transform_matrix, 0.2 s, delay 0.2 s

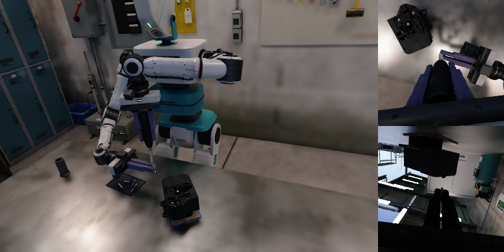R 484 104 121, 0 100 -1, -100 0 0, 5. L 483 112 267, 1 0 -100, 42 -91 1, 33. Base. Camera 1073 581 703, -78 -40 -48, -41 91 -9
right matrix: 0.000 -1.000 0.005 0.484 -0.006 0.005 1.000 0.104 -1.000 0.000 -0.006 0.121; gripper: 0.005
left matrix: 0.905 0.425 0.013 0.483 0.425 -0.905 -0.004 0.112 0.010 0.009 -1.000 0.267; gripper: 0.033
base: 0.000 0.000 0.000

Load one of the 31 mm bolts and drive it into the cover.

right matrix: -0.004 -1.000 0.002 0.483 0.001 0.002 1.000 0.105 -1.000 0.004 0.001 0.122; gripper: 0.007
left matrix: 0.905 0.426 0.011 0.483 0.426 -0.905 0.001 0.112 0.010 0.004 -1.000 0.268; gripper: 0.000
